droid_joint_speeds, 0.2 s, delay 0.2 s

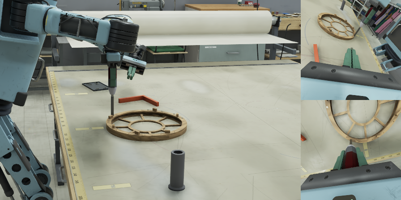R joints 101 34 -93 125 -101 88 -84, 358 -109 161, 0 0 -100, -9 -100 0, 32. L joints 77 38 -77 65 -37 78 -87, 484 143 119, -33 -88 -33, -93 25 28, 2. Torso joints 458. Base. Camera 29 -1913 620, 25 93 -28, 97 -25 2

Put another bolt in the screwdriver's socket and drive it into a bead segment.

[-0.01, -0.02, -0.01, -0.02, -0.01, -0.01, 0.00, 1.00, -0.10, -0.39, 0.20, -0.40, 0.09, 0.14, -0.59, 1.00, 0.000, 0.000, 0.000, 0.00]
